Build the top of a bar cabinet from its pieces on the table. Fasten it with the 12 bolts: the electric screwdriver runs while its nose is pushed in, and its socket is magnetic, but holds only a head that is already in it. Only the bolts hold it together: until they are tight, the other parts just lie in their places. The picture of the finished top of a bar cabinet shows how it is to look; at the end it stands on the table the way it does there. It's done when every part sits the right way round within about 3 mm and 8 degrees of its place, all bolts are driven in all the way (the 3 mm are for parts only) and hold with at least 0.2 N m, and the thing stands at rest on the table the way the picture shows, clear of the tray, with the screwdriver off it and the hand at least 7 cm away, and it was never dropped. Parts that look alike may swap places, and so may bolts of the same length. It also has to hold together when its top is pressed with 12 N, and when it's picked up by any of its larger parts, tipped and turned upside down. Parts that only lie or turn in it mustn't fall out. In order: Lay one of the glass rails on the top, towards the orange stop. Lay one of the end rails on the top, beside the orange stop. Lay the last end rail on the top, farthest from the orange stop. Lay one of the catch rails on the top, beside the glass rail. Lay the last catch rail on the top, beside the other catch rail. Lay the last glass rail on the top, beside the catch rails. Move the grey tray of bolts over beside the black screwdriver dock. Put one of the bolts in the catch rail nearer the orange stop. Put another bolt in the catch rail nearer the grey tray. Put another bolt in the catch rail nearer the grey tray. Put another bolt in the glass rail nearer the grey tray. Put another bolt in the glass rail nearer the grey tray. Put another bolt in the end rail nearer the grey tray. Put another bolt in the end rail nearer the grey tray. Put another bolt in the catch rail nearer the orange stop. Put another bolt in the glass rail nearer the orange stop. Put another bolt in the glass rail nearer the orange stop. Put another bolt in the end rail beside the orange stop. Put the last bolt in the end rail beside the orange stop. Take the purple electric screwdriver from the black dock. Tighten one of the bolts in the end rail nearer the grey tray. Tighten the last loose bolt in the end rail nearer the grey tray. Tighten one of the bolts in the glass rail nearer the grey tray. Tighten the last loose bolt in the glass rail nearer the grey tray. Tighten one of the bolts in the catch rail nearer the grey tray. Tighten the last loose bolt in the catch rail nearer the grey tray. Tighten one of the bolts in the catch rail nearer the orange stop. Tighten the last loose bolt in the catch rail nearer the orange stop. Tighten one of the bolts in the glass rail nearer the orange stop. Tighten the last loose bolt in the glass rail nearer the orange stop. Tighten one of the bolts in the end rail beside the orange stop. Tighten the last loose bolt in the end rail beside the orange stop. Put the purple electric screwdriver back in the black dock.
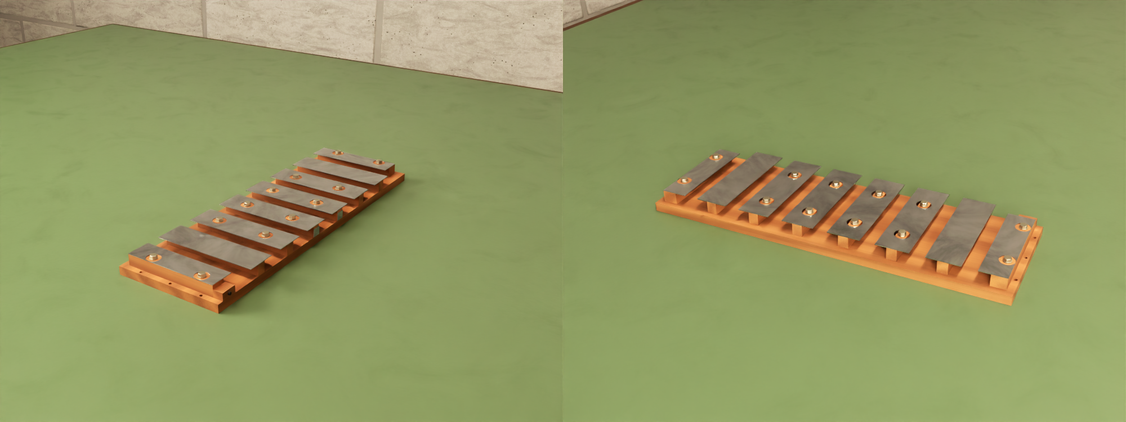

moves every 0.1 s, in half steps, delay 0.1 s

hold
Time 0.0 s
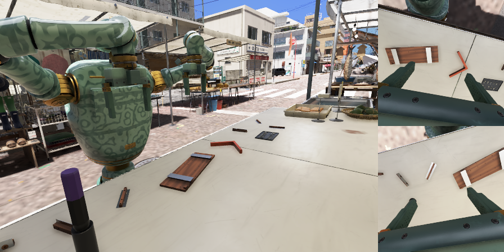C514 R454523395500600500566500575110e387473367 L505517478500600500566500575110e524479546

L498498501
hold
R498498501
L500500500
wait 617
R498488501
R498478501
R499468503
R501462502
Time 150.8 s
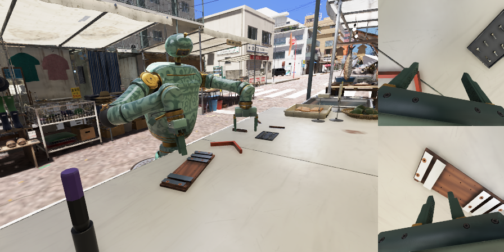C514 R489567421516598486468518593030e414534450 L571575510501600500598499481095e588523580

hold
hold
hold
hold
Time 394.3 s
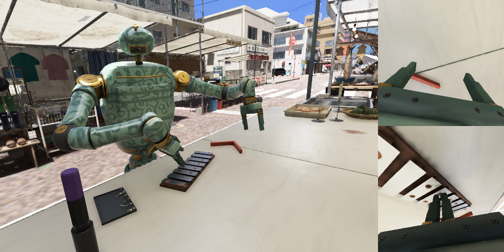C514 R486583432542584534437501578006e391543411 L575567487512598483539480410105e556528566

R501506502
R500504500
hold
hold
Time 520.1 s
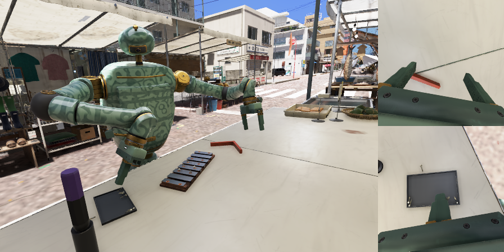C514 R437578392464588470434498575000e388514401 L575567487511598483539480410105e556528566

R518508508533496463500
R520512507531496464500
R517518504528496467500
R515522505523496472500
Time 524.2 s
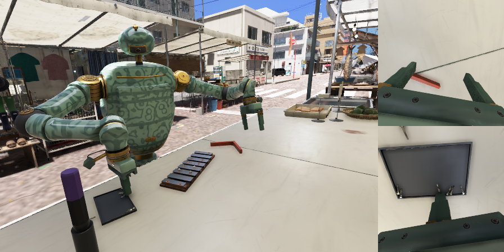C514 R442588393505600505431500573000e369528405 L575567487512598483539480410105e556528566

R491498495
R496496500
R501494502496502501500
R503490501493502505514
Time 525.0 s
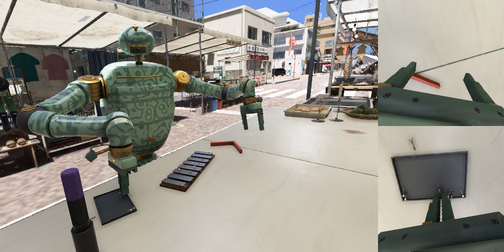C514 R440586391493599492432501573006e372525404 L575567487512598483539480410105e556528566

R493496494471500531500
R491498495469500531500
R492498497470500533500
R494496496472500533500
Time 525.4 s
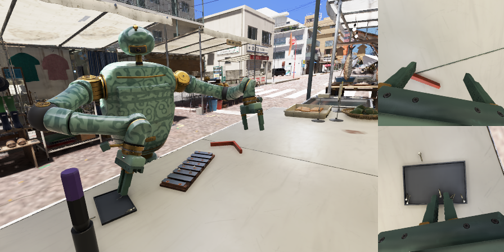C514 R438586390470591471432501573013e383522403 L575567487512598483539480410105e556528566

R494498496471500531500
R494498496469500531500
R497496497474500527500
R499494498480500521500
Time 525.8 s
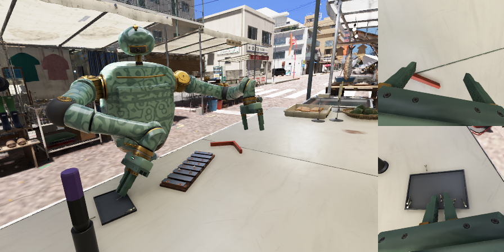C514 R437585388449570451431501573013e400518404 L575567487512598483539480410105e556528566

R500496500488500513500
hold
R498500501
hold
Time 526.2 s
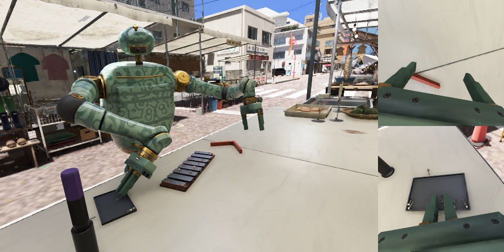C514 R437585388445564447431500573013e405517405 L575567487512598483539480410105e556528566

hold
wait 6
R500502500
R501506502500498500500
R499508503
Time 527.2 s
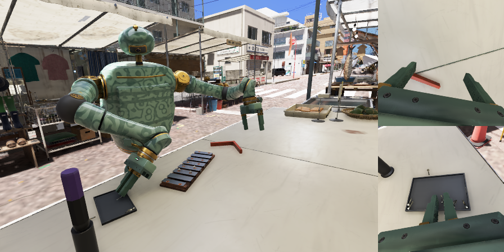C514 R437585388445564447431500573013e405517405 L575567487512598483539480410105e556528566

R499508503
R500508500
R500508500
R500508500
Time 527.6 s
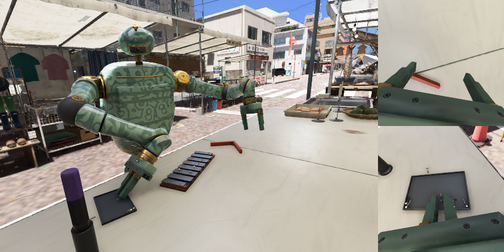C514 R437587388445564447431500572013e405519405 L575567487512598483539480410105e556528566

R498500501
hold
hold
hold
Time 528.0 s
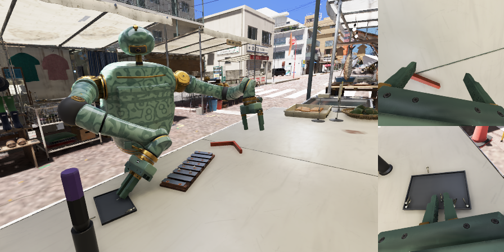C514 R437587388445564447431500572013e405519405 L575567487512598483539480410105e556528566

hold
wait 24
R500500500500500500487
hold
hold
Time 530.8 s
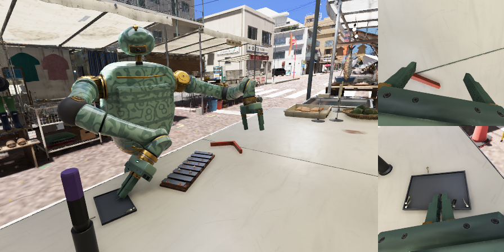C514 R437587388445564447431500572006e405519405 L575567487512598483539480410105e556528566

hold
R500496500
R500490500
R503480501501500497500
R508470503504500494500
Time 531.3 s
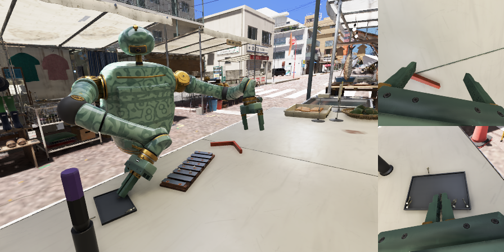C514 R438585388446565447431501572006e405517405 L575567487512598483539480410105e556528566

R517466506510500487500
R532466509517500478500
R542470509525502471500
R554476511531502464500
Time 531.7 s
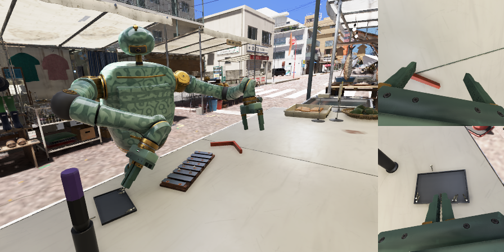C514 R445578390456579457431502573006e400514403 L575567487512598483539480410105e556528566

R558482511533502459500
R561488513534502456500
R561490513535502458500
R561492513537502457500
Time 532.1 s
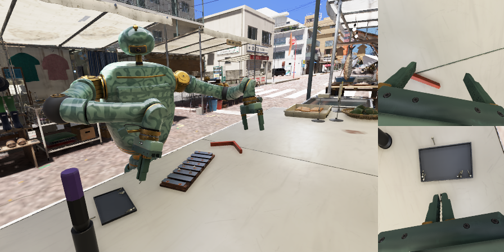C514 R456575392480595477433504574006e396517403 L575567487512598483539480410105e556528566

R562496514536502456500e483544507
R562500514536502456500
R561504513537502457500
R562508514538502459500
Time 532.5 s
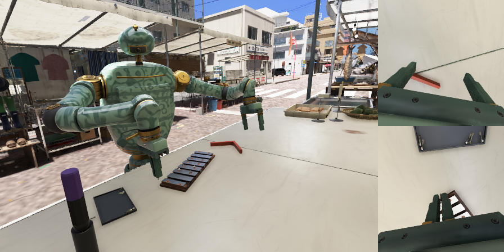C514 R470575395511599505435504576006e393525404 L575567487512598483539480410105e556528566

R558512516536502460500
R551516514532502466500
R539518511524502473500
R525520509514502482500
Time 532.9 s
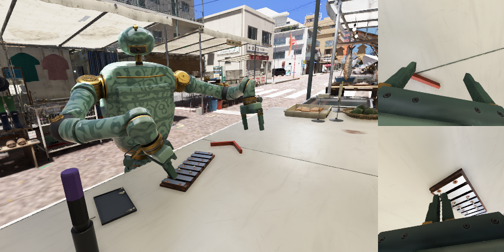C514 R483578398539587530437501578006e395535408 L575567487512598483539480410105e556528566

R513518506509502490500
R504512505
R501508504
hold
